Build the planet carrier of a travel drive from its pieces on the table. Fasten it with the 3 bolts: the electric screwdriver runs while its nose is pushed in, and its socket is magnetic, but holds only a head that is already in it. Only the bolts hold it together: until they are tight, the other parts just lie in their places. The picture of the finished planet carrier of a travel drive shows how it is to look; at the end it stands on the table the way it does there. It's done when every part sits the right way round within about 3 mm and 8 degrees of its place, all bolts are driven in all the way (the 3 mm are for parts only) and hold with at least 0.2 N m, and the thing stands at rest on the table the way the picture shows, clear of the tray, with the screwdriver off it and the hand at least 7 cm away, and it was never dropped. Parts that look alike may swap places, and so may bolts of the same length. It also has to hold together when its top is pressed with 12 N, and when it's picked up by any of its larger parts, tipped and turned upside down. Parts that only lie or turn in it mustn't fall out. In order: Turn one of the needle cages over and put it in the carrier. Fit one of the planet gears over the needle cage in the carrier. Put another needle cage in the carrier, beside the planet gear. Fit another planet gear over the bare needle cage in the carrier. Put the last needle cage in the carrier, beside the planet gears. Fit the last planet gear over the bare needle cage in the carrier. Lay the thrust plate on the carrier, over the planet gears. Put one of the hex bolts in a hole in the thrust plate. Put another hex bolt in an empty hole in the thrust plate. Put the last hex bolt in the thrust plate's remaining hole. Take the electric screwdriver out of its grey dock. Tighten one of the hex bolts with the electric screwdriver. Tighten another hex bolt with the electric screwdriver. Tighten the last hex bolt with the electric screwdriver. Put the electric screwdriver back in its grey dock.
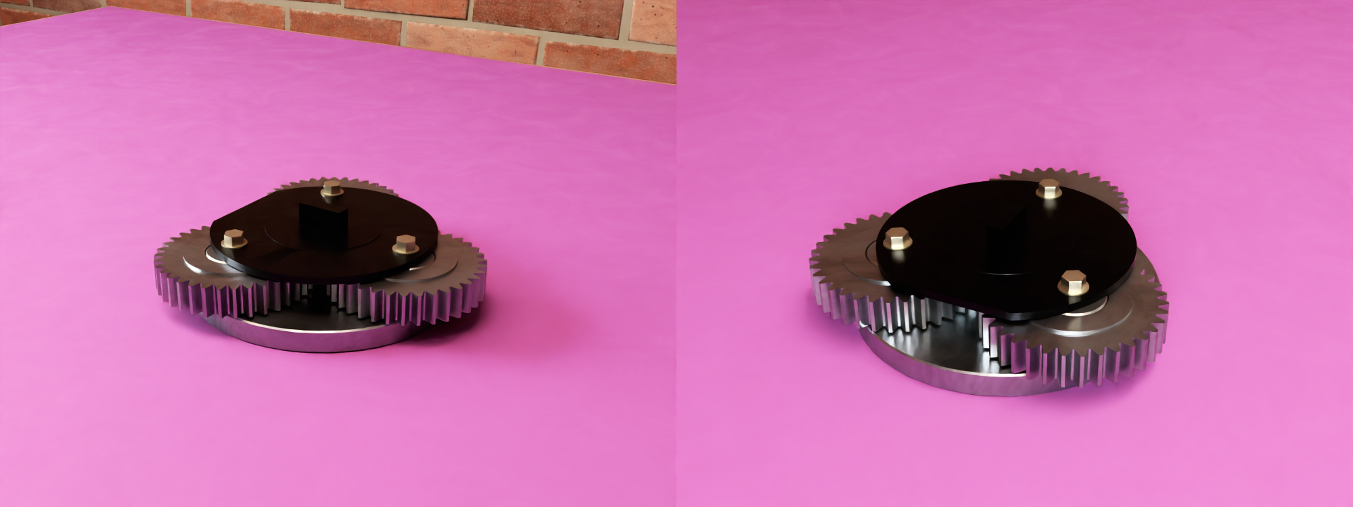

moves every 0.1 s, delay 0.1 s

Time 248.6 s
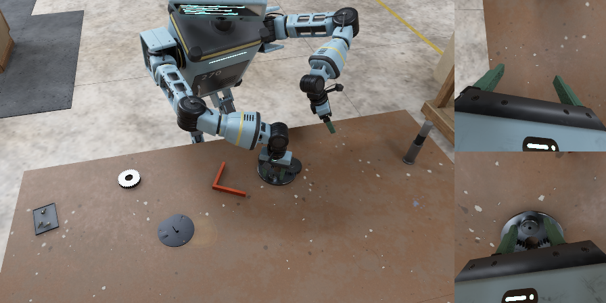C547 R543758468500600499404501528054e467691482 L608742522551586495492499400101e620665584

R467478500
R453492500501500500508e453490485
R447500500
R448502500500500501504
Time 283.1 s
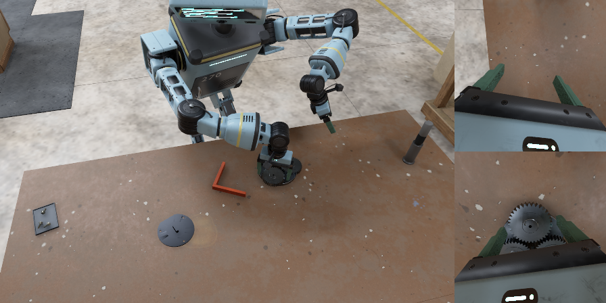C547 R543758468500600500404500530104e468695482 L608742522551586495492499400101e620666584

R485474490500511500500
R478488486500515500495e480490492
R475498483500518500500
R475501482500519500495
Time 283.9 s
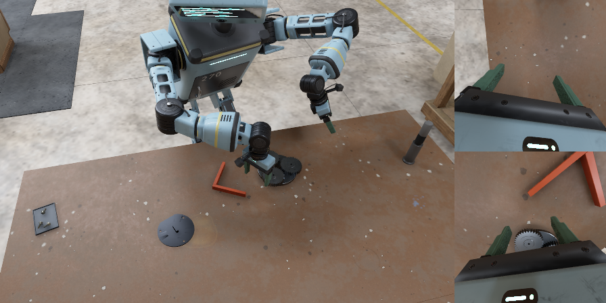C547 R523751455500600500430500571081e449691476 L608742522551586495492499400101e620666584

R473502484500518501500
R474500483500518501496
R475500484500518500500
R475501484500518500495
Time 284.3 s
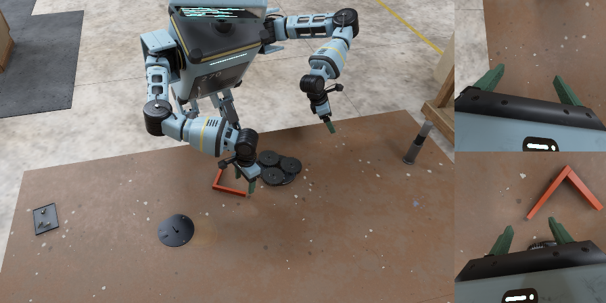C547 R512751448500600499452500588072e440691475 L608742522551586495492499400101e620666584

R474503485500518500500
R474503485500518500495
R474502486500518500500
R474500486500518500496
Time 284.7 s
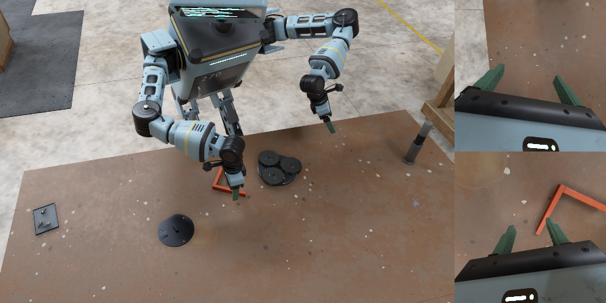C547 R500752442500600500478500598062e431692475 L608742522551586495492499400101e620666584

R474500485500518500500
R473501485500519500495
R473503485500519500500e483497502
R474503486500518500496
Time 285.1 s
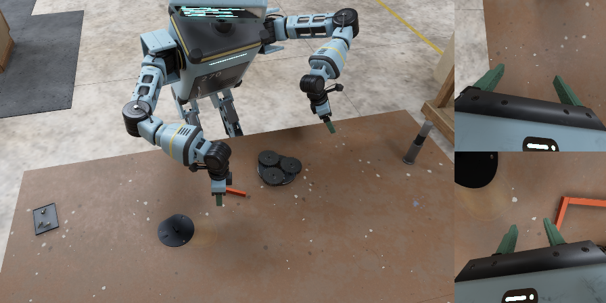C547 R489753435500600500507500600053e423692475 L608742522551586495492499400101e620666584

R474502484500518500500
R474503483500518501495
R475502484500518500500
R475501485500518500496
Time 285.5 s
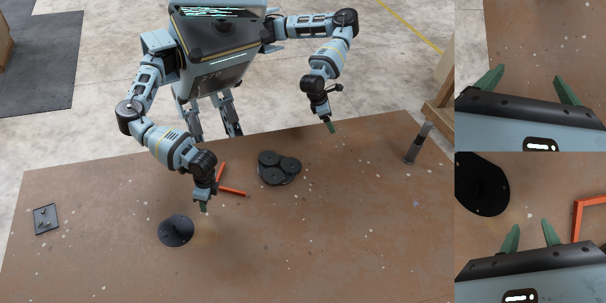C547 R477754429500600500534500594044e418692476 L608742522551586495492499400101e620665584

R475501485500518500500
R476502485500518500495
R476503484500518500500
R475504484500519500495
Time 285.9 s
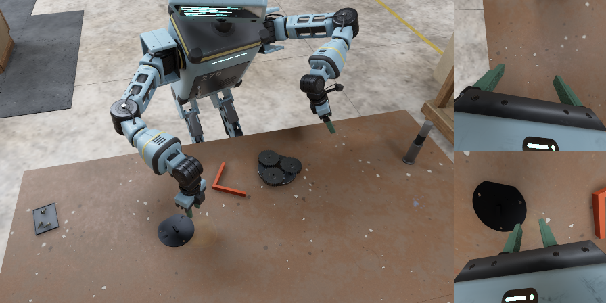C547 R467755422500600500558500581035e414692477 L608742522551586495492499400101e620665584

R474503484500518501500
R474502484500517501500
R478502486499515500500
R482502489499513500500
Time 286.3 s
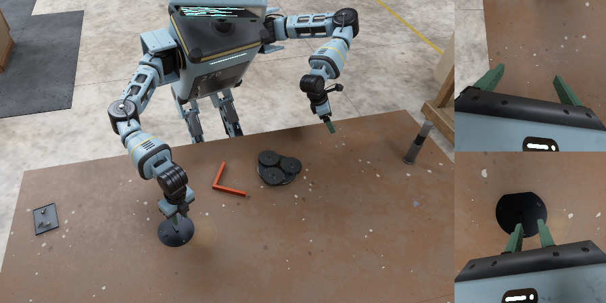C547 R456756415500600500577500564030e412693478 L608742522551586495492499400101e620665584

R490501494500507500500
R496500498500502500503
R500500500
R500500500500500500495
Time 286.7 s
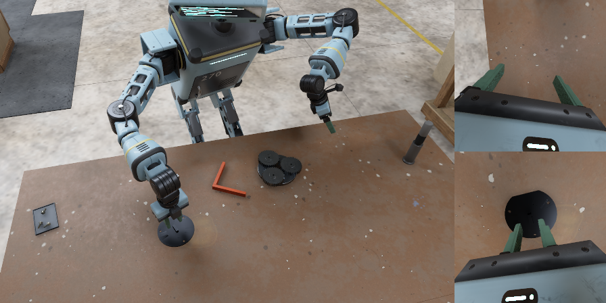C547 R453756414500600500581500558033e411693478 L608742522551586495492499400101e620665584

hold
hold
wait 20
R500501500
R500506500
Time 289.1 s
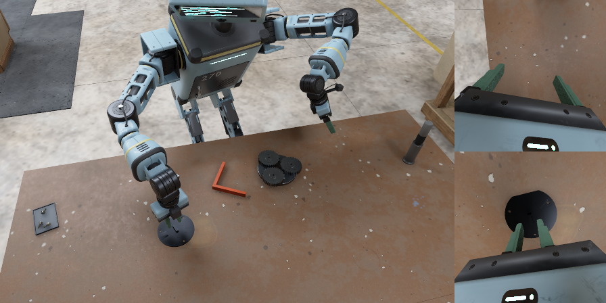C547 R453756414500600500581500558028e412693478 L608742522551586495492499400101e620665584

R501512500
R501516499500501500500
R500517499
R500516499
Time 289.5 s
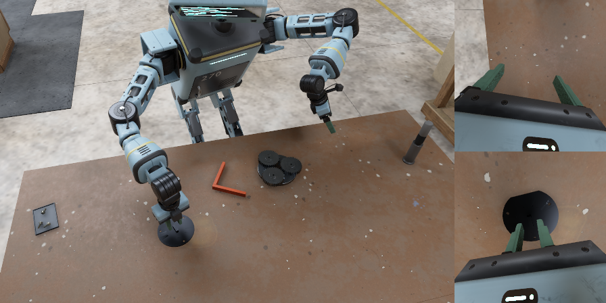C547 R453762413500600501582500558028e413696478 L608742522551586495492499400101e620665584

R500514499
hold
R500502500
R500500500499500500471
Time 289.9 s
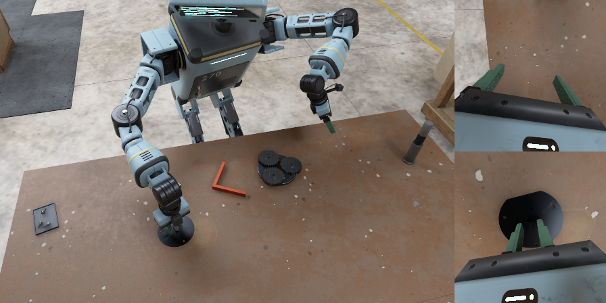C547 R453766413500600500582500558028e414698478 L608742522551586495492499400101e620665584

hold
hold
hold
hold
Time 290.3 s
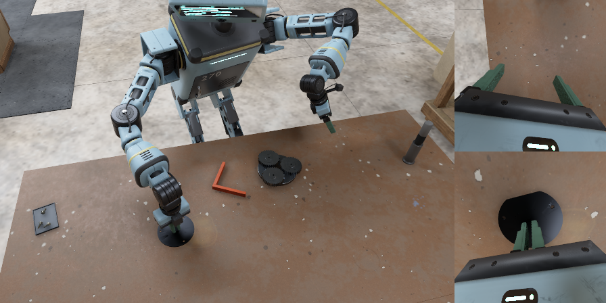C547 R453766413500600500582500558008e413698478 L608742522551586495492499400101e620665584

hold
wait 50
R500497500
R501490501
R502478501
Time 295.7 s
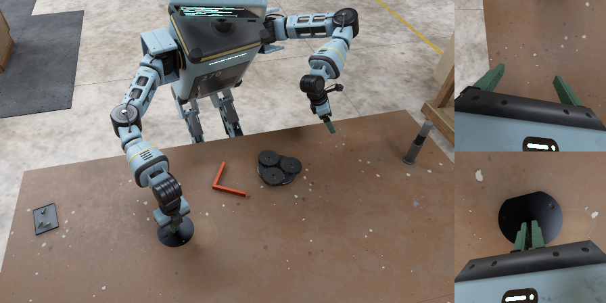C547 R453765413499600500582500558008e413697478 L608742522551586495492499400101e620665584

R504463503500499500500
R510460508500497500500
R521470516500493500500e498484499
R532483523501489500500
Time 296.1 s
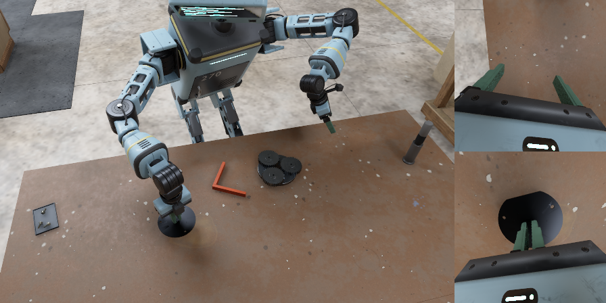C547 R458751417500600500578501562008e411691478 L608742522551586495492499400101e620666584

R538491528501488500500
R540496528500488500500
R540500528500487500500
R541501528500487500500
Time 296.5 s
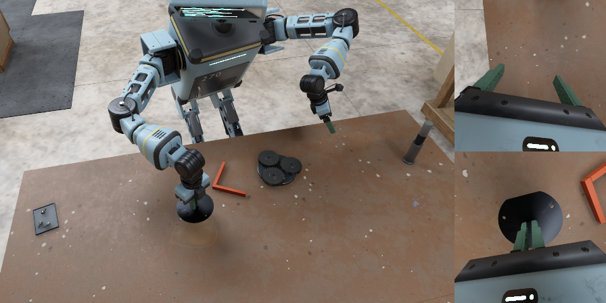C547 R475749429499600500565501576008e415690477 L608742522551586495492499400101e620666584

R540499528500487499500
R541498529500487499500
R540497528500488500500e524497497
R540497527500487500500
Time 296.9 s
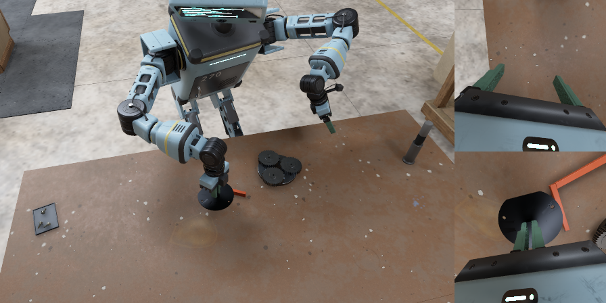C547 R493749441499600500550501587008e424690475 L608742522551586495492499400101e620665584

R540498527500487500500
R539501528500487500500
R541499528500487499500
R541499529500488499500
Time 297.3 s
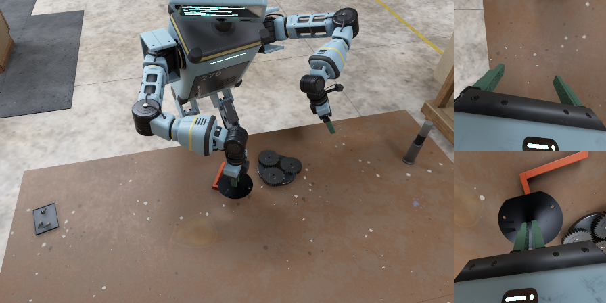C547 R511749453500600499531501595008e437691475 L608742522551586495492499400101e620665584

R542498531500488500500e535497502
R541497531500487500500
R541497530500487500500
R542496529500487499500
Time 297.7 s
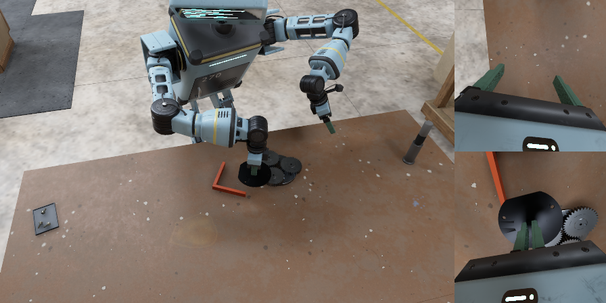C547 R529749466500600499512501599008e452690477 L608742522551586495492499400101e620666584

R542498530500487500500
R541499528500488500500
R536505525500490500500
R525511517500492500500
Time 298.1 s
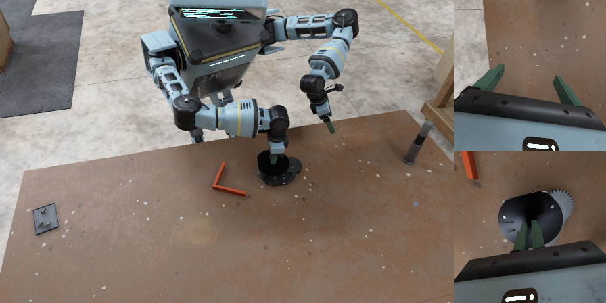C547 R547750478500600500494500600008e470691483 L608742522551586495492499400101e620666584

R512514508
R503512501500499499500
R500506500
R499500500
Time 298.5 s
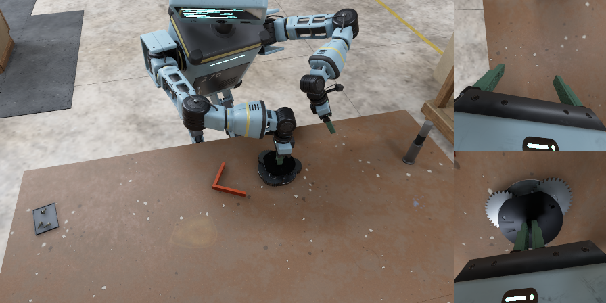C547 R550755480500600500491500600008e473694484 L608742522551586495492499400101e620666584

hold
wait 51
R500500500
R499502500
R499503500
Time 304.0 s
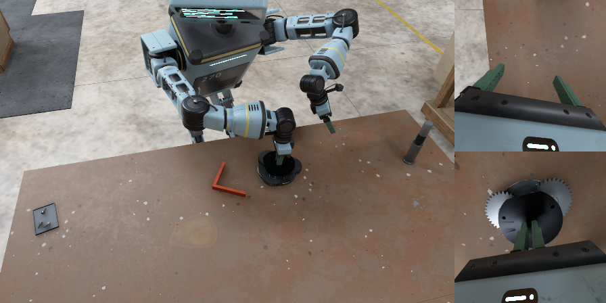C547 R549756480500600500491500600008e472694484 L608742522551586495492499400101e620666584

R499502500
R499502500
R500502500
R500502500
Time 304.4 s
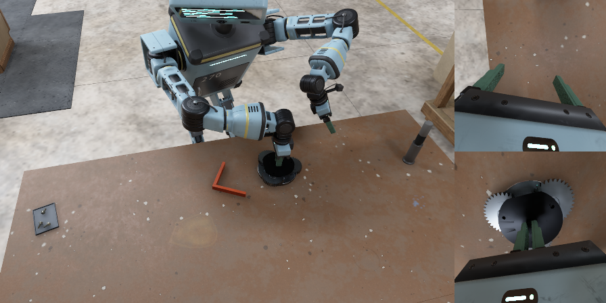C547 R549757480500600500491500600008e472695484 L608742522551586495492499400101e620666584

R500501500
R500500500
R500500501
hold
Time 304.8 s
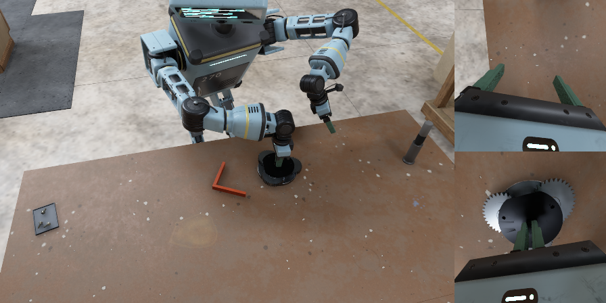C547 R549758480500600500491500600008e472696484 L608742522551586495492499400101e620666584

R499499501
hold
hold
R500500500
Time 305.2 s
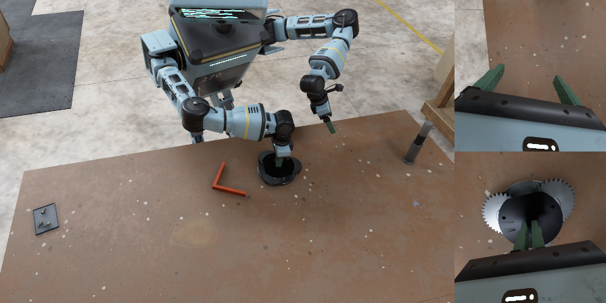C547 R549758480501600500490500600008e472696484 L608742522551586495492499400101e620666584

hold
R500501500
R499502500
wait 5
R499502500500500500520
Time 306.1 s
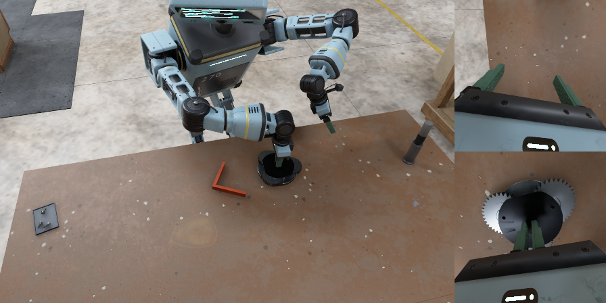C547 R549758480500600500490500600008e472696484 L608742522551586495492499400101e620666584

R499503500
hold
hold
hold
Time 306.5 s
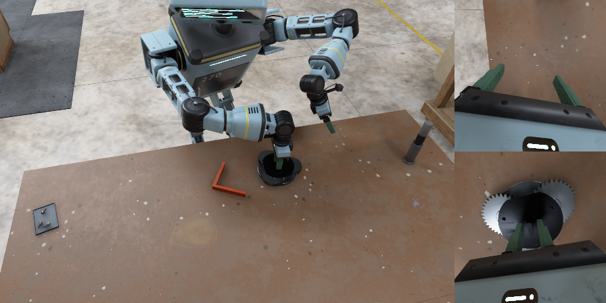C547 R549759480500600500490500600028e472696484 L608742522551586495492499400101e620666584

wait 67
R500498500
R500492500
R500484500
R500479500
R500479500
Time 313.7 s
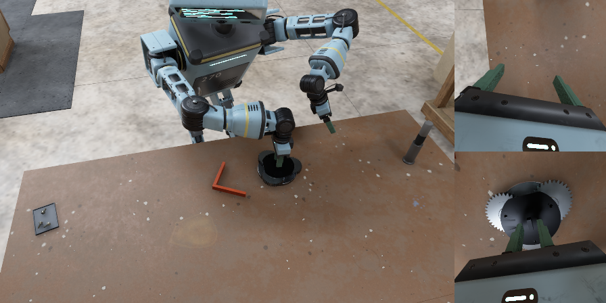C547 R549753480500600500490500600028e472693484 L608742522551586495492499400101e620666584

R500484500
R500491500
hold
R500500500
